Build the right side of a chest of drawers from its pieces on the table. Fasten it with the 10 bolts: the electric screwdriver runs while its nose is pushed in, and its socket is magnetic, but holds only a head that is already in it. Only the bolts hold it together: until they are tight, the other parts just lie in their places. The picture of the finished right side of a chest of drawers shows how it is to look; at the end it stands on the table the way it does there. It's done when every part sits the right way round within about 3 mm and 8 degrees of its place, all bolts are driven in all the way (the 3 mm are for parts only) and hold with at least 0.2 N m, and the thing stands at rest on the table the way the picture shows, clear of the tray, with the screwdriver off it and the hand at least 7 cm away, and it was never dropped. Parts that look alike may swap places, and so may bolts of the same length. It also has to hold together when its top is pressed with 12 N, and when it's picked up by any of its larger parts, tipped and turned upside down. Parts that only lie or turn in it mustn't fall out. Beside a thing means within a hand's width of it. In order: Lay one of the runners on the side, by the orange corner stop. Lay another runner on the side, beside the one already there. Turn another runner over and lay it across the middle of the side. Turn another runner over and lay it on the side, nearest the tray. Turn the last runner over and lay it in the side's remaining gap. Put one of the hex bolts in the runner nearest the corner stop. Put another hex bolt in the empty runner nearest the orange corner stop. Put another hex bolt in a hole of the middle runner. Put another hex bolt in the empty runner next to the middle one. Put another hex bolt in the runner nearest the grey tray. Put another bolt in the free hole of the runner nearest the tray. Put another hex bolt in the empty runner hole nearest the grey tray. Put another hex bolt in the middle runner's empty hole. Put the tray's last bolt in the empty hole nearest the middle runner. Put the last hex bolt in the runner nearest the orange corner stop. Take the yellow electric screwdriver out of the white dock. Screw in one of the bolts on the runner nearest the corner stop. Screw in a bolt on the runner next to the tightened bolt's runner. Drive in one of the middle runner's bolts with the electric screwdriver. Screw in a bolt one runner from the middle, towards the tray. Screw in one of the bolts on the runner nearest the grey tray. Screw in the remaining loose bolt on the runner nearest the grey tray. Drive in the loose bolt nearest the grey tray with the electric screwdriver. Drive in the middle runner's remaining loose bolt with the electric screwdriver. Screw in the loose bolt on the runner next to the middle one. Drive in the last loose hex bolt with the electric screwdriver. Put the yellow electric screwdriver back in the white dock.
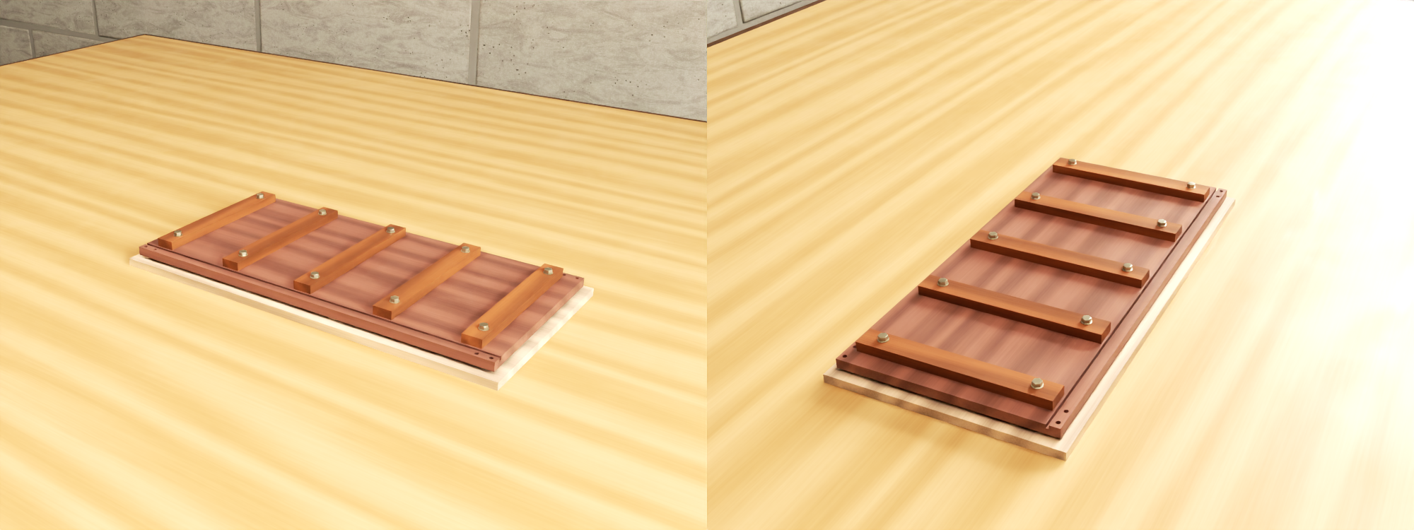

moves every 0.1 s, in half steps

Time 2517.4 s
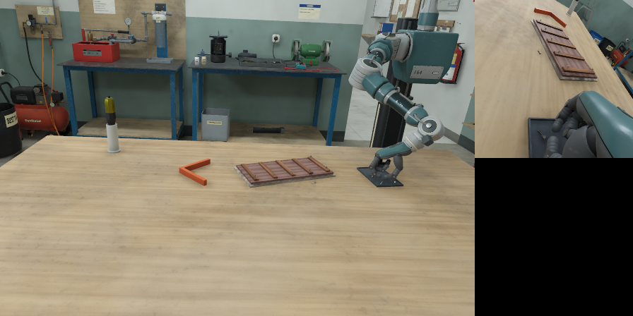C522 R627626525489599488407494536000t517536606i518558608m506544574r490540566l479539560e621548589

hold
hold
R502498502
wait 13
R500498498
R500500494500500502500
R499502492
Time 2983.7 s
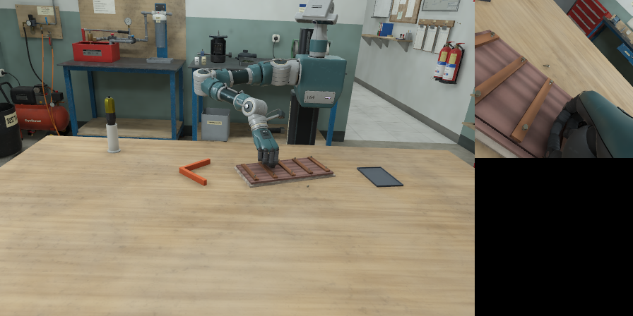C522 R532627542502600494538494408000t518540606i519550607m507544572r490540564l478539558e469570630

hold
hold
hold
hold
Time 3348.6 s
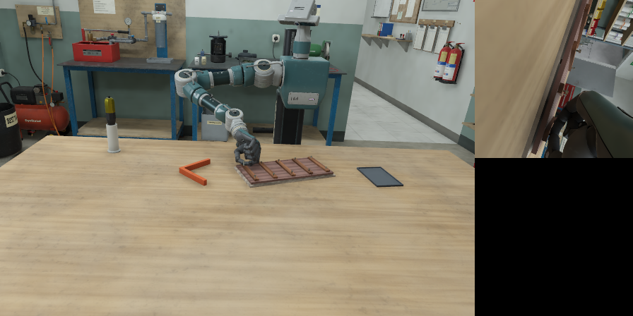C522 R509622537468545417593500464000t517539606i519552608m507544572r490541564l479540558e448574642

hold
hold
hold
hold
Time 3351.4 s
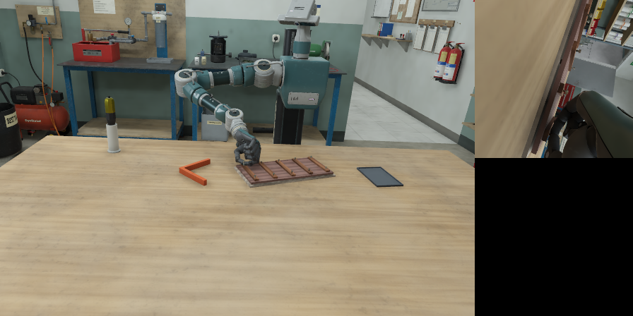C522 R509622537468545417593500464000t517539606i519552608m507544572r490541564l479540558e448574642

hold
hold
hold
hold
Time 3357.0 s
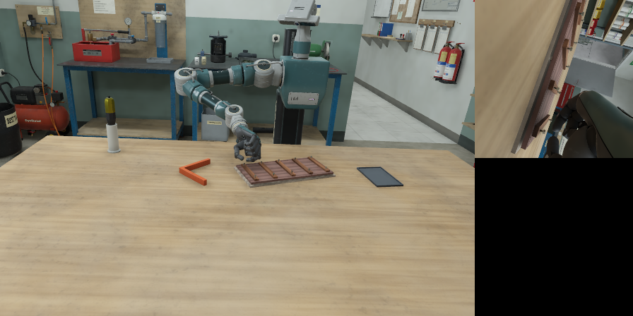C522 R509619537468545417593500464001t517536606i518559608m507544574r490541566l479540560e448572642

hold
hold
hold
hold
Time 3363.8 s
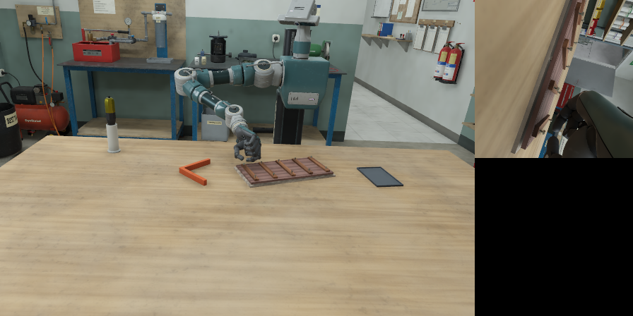C522 R509619537468545417593500464001t517536606i518559608m507544574r490541566l479540560e448572642

hold
hold
hold
hold
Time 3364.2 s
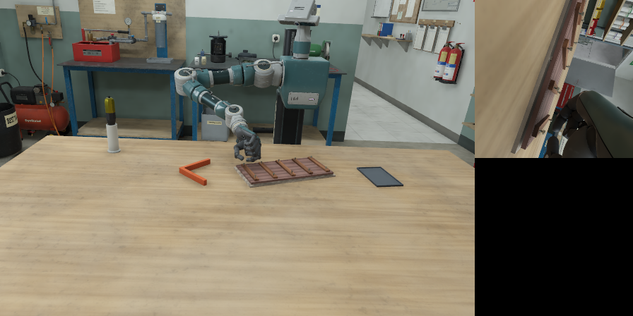C522 R509619537468545417593500464001t517536606i518559608m507544574r490541566l479540560e448572642

hold
hold
hold
hold
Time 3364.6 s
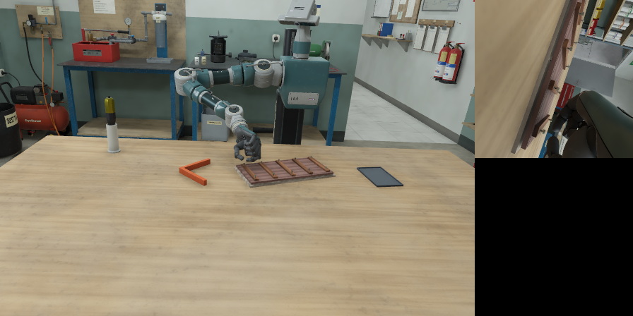C522 R509619537468545417593500464001t517536606i518559608m507544574r490541566l479540560e448572642

hold
hold
hold
hold
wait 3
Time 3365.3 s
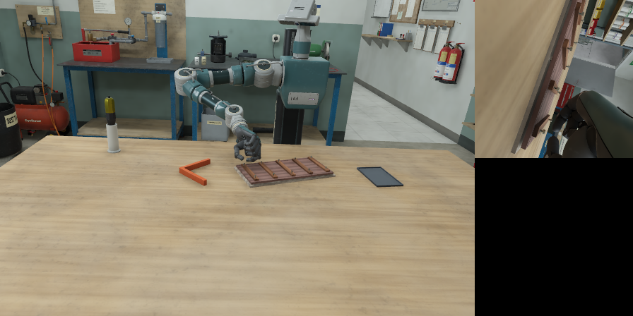C522 R509619537468545417593500464001t517536606i518559608m507544574r490541566l479540560e448572642

R502484500
R502464500
R502440500
R502428502
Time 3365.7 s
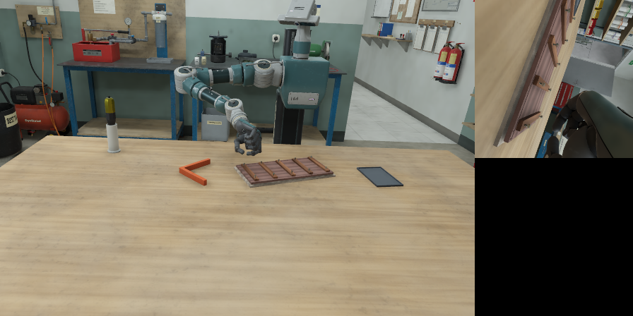C522 R509611537468545417593500464001t517536606i518559608m507544574r490541566l479540560e447571643

R502434502
R502450502
R500472500
hold
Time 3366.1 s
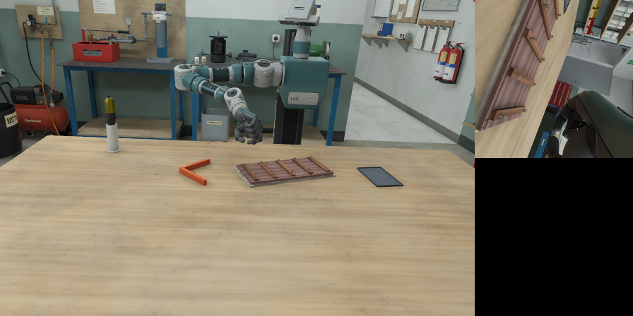C522 R509602537468545417593500464001t517536606i518559608m507544574r490541566l479540560e447568644

R502496502
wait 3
R502500502t500497504i499504505m499500503
Rt500485514i499517515m499503520
Rt500471518i501534517m498523542
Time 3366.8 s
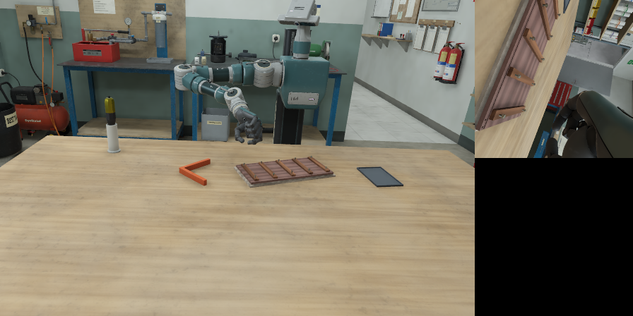C522 R509602537468545417593500464007t517532611i517564615m506543579r490541566l479540560e447568644

Rt501460513i503538510m499547545
Rt500467505i505526503m500558531
Rt498479499i505512500m502537511
Rt497492498i504506499m502522501
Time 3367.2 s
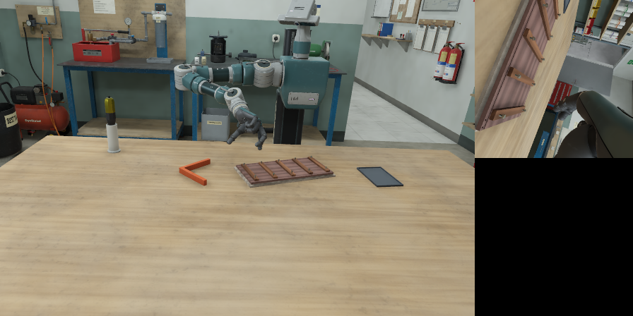C522 R509602537468545417593500464095t517490624i522603625m505598626r490541566l479540560e447568644

Rm501508499
hold
hold
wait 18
R500496502
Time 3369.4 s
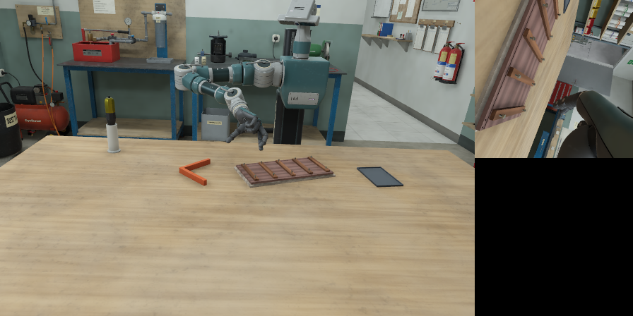C522 R509602537468545417593500464096t515488623i524606624m506606625r490541566l479540560e447568644

R492482505504504498500
R483464509508512495500
R463446523516522493500
R444438536523534488500
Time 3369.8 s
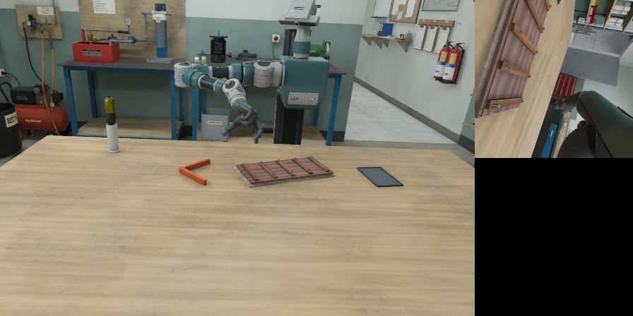C522 R503595540461553424589499454096t515488623i524606624m506606625r490541566l479540560e447566647

R427436541529542482500
R421442541531544478500t500501500i500498500m500498500
R419448542530546476500
R421454541528546474500t500503501i500499500m500497500
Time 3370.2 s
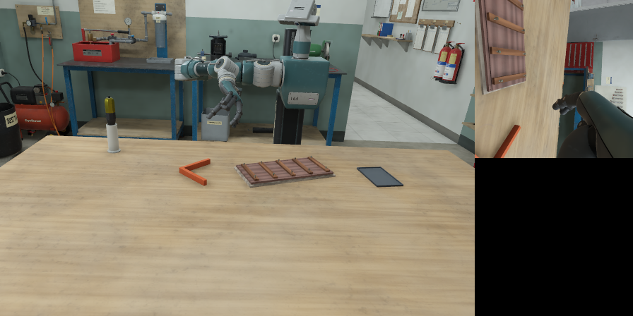C522 R487585549452573451571499429096t515489623i524603625m506605625r490541566l479540560e446562654

R421460541526546472500i500499501m500497500
R416464540522548470500t500504501i500497501m500496500
R412468540520548469500
R412472540518546467500t500504500m500497500
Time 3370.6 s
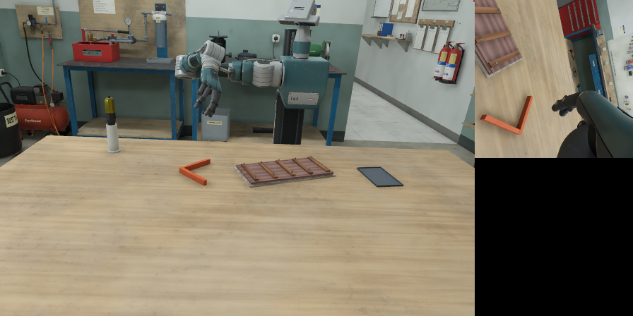C522 R470579558458588479544499410092t515493624i524601626m506601625r490541566l479540560e446560659

R414476540514546465500t500504501i500499500
R416480540512546465500t500510502i500496501m500495501r500500499l500500499
R417482542510546465500t500519502i500491502m500490501r500500497l500500497
R415484542506546464500t501526501i499487502m500487500l501500497
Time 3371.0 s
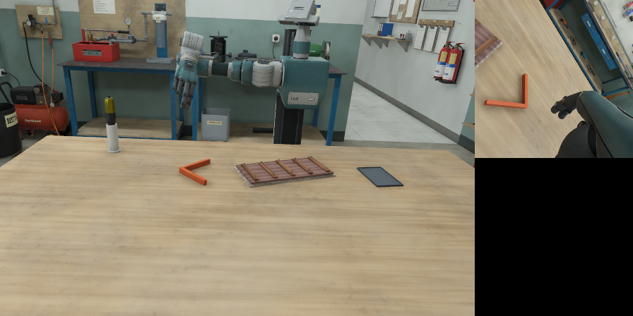C522 R453575566478597496513499401072t515507626i524595627m506593626r490541564l479540558e446558666

R413488544502548464500t502533497i499483501m500484498r500500497
R413494546500546464500t502527495i499485499m500486498r500500497l501501498
R413496544498546464500t499489498i501496497m500497500r500500502l500500502
R412498540494546464500t498481500i501500498m500500501r500499503l500499503
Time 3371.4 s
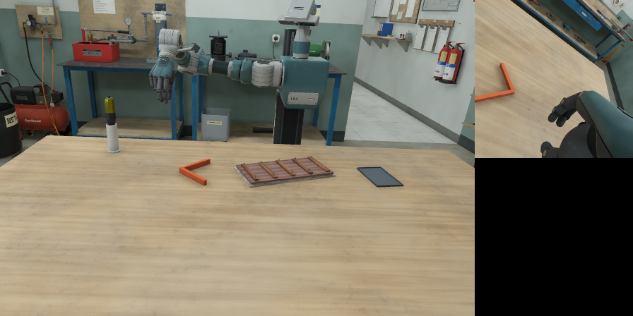C522 R436574575504600499481500402040t516525624i523580626m506580625r490540563l479540557e448557674

R412502540490546465500t498475501i501508499m500508501l500499503e508502536
R413508544488546465500t500494500i501500500m500499500r500500502l500500502
R413510548484546465500t500494500i500504500m500504500
R415514548482546467500t500493500i500506500m500506500
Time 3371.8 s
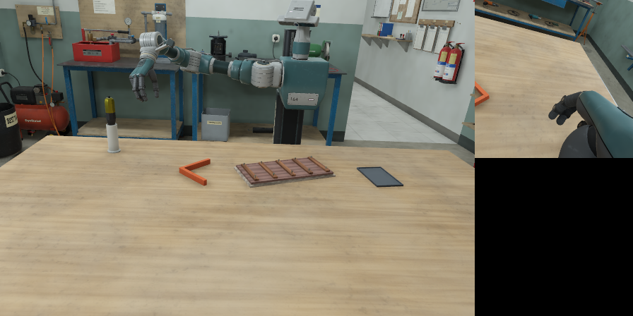C522 R421576582524596487454500411057t515511624i524583625m506583625r490540565l479539560e450557682

R415516548480546469500
R413518544478546471500
R415520544474546474500
R419524544472546476500e510524529
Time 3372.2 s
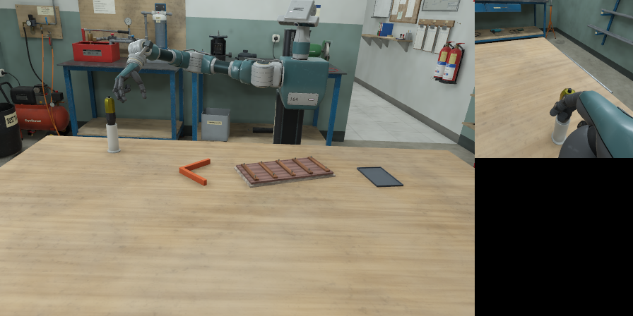C522 R401580591536584460426500433071t515504624i524590625m506590625r490540566l479539560e452558689

R421526545470546478500
R421532543469546480500
R424536537469546484500
R432536529469544486500
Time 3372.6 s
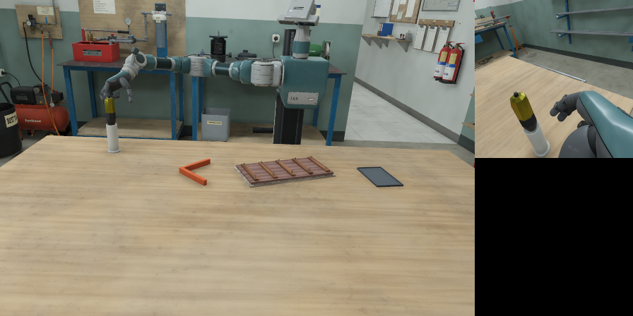C522 R387585597531570435410500456071t515504624i524590625m506590625r490540566l479539560e454563695

R449530515475534490500
R468522504482524493500
R488510497490514499500
R498504496
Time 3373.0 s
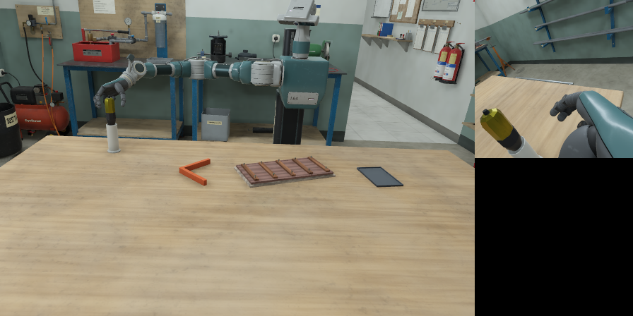C522 R378589598521558421403500474071t515504624i524590625m506590625r490540566l479539560e455567697

hold
hold
hold
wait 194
R509498485
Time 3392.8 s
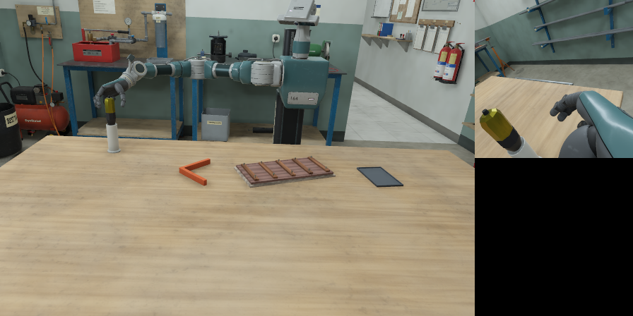C522 R378590598521558421403500474071t515504624i524590625m506590625r490540566l479539560e455567697

R516498469500500498500
R519498453498500498500
R519498449498502498500
R519498451500506500500
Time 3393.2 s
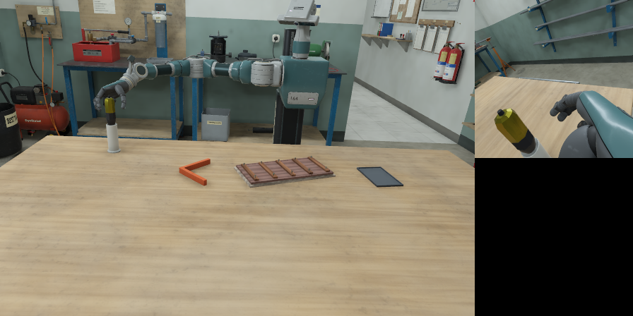C522 R381589589521557421403501475071t515504624i524590625m506590625r490540566l479539560e454564694

R519498455500508500500
R517498461500510500500
R516498465500512500500
R514500469500512500500
